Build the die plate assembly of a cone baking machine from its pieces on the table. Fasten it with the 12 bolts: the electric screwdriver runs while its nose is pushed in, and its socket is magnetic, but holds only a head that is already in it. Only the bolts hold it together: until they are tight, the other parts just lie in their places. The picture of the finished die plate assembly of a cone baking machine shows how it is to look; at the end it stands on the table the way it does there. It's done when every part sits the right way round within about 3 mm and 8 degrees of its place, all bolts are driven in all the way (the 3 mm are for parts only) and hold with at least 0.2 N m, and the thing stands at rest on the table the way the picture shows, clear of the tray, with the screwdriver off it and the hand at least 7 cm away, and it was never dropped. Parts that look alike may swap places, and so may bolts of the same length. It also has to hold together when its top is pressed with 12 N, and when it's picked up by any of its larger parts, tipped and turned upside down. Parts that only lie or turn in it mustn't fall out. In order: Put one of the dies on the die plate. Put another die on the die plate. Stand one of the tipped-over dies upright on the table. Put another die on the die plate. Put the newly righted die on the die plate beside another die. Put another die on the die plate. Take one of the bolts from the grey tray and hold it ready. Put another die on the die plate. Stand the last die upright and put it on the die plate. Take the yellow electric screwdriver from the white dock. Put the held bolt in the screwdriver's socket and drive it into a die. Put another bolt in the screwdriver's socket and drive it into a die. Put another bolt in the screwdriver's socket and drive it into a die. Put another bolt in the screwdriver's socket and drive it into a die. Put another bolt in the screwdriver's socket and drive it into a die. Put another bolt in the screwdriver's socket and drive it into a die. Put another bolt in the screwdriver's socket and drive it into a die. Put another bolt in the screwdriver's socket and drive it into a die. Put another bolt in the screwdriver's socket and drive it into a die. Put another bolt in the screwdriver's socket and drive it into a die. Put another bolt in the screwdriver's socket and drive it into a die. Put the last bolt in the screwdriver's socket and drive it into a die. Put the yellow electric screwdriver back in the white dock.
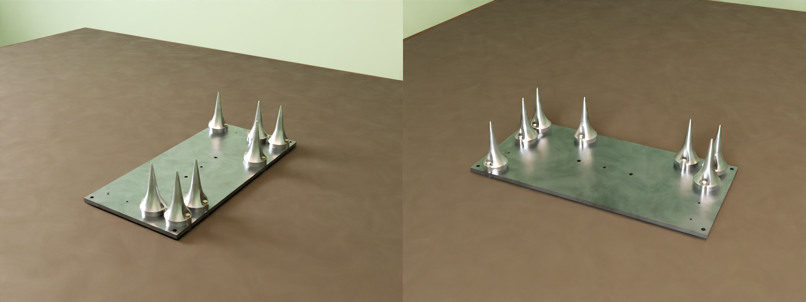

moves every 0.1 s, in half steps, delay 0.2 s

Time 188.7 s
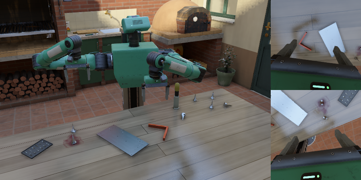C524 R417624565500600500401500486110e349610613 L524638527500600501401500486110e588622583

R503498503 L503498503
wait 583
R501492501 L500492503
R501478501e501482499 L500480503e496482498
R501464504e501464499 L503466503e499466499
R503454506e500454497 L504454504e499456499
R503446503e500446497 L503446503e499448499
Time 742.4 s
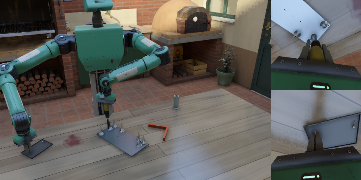C524 R345715520500600500557500582002e302619592 L453683570499600497404500527034e538599597

hold
hold
L501508501
hold
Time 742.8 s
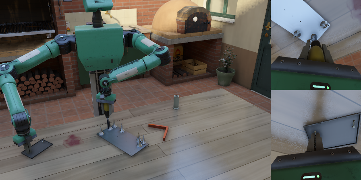C524 R345715520500600500557500582002e302619592 L453683570499600497404500527034e539599598

hold
hold
hold
hold
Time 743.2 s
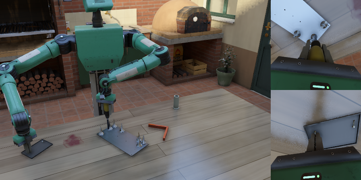C524 R345715520500600500557500582002e302619592 L453683570499600497404500527034e538599597

hold
hold
hold
hold
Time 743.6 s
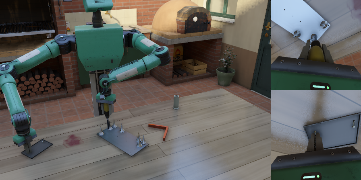C524 R345715520500600500557500582002e302619592 L453683570499600497404500527034e538599597

hold
hold
hold
R503486503
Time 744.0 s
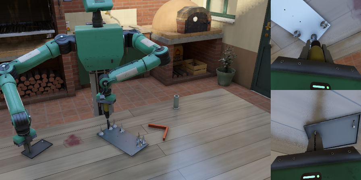C524 R345715520500600500557500582002e302619592 L453683570499600497404500527034e538599597

R507466505 L503508503
R520458506501508499500
R536466510505524493500 L504508502
R548476510507540490500
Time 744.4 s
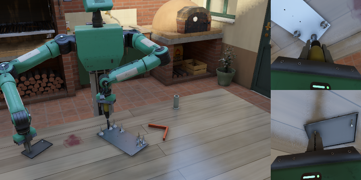C524 R346712520500600500557500582002e302618593 L453684570499600497404500527034e538600597

R553482511510552485500
R558486512512562483500e509504492
R563486515513564482500
R569484515513564482500
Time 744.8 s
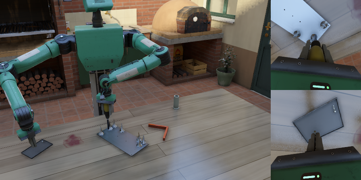C524 R355706522508600504577491563002e302618592 L453684570499600497404500527034e538600598

R570486514513564482500
R569486513512564483500 L503508503
R569486513512564483500
R569484510513564482500
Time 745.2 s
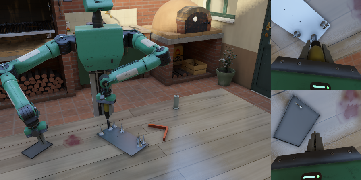C524 R370704525524597506595475517002e303619591 L453684570499600497404500527034e538600598

R569484510519562482500
R569484513528560483500e515508486
R570484514533556483500
R572484516536554483500
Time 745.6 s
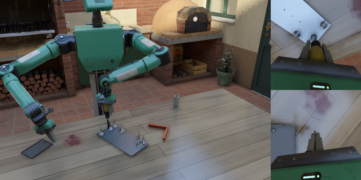C524 R385701527539592502588464468002e304622592 L453684570499600497404500527034e538600597

R570484517536554483500
R569482515536554483500
R569482515536554483500
R567482514535554482500
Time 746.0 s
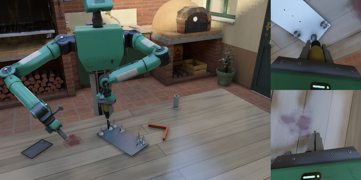C524 R400698529552585506560468427002e308624589 L453684570499600497404500527034e538600597

R567482514535554482500
R560484512533550483500
R549488509527540488500
R535492506517526492500
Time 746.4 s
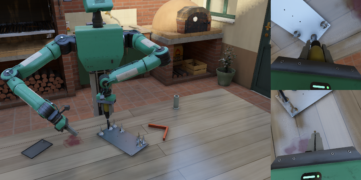C524 R415694532566575503520487403002e310627588 L453684570499600497404500527034e538600597

R517494503507512496500
hold
hold
hold
